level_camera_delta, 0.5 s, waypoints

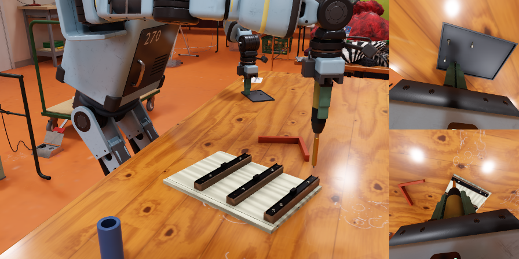R 272 272 788, 1 100 0, -5 0 -100, 32. L 220 456 1581, 0 100 -1, 24 -1 -97, 2. Base. Camera 471, -1 37 93, 100 2 0

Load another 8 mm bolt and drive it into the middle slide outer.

R501524499500500500468 L500499501500501500499 B500500500
